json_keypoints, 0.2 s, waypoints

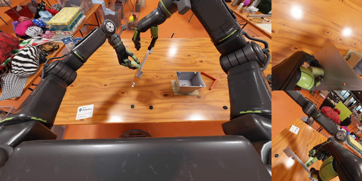R 479 -53 353, -1 0 -100, 11 99 0, 35, tips 16 26 123, 21 78 125, 4 73 125, -12 75 122, -28 76 109. L 506 -19 227, -51 -81 -29, -15 -25 96, 21, tips 16 -31 124, 24 -67 125, 6 -68 124, -10 -43 56, -22 -41 51. Base. Head -1 58. Camera 94 -2 604, 52 -1 -85, -2 -100 0
{"right": {"points": [479.2, -52.9, 472.7, 475.4, -80.1, 352.7, 481.6, -25.8, 352.6], "thumb": [15.7, 25.7, 123.2], "index": [21.0, 77.8, 125.0], "middle": [4.2, 73.0, 124.7], "ring": [-12.3, 74.7, 121.7], "little": [-27.6, 76.3, 109.0]}, "left": {"points": [567.0, 78.8, 262.0, 502.8, -23.6, 247.0, 509.2, -13.4, 207.3], "thumb": [16.1, -31.1, 123.5], "index": [23.6, -66.9, 125.1], "middle": [5.9, -68.3, 124.4], "ring": [-9.8, -42.9, 55.8], "little": [-21.8, -41.3, 50.8]}, "base": [0.0, 0.0, 0.000], "head": [-0.024, 1.019]}

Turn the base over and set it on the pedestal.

{"right": {"points": [478.9, -52.8, 472.9, 476.4, -68.5, 352.9, 480.0, -37.3, 352.9], "thumb": [16.2, 34.7, 120.1], "index": [21.0, 69.9, 124.6], "middle": [4.2, 69.3, 124.2], "ring": [-12.3, 74.4, 121.7], "little": [-27.6, 76.3, 109.1]}, "left": {"points": [553.3, 82.4, 252.8, 501.3, -26.3, 244.1, 503.5, -21.9, 217.8], "thumb": [17.9, -49.3, 117.3], "index": [22.2, -57.5, 122.7], "middle": [5.7, -55.2, 118.9], "ring": [-10.3, -42.8, 55.8], "little": [-21.1, -40.5, 51.5]}, "base": [0.0, -0.2, 0.000]}
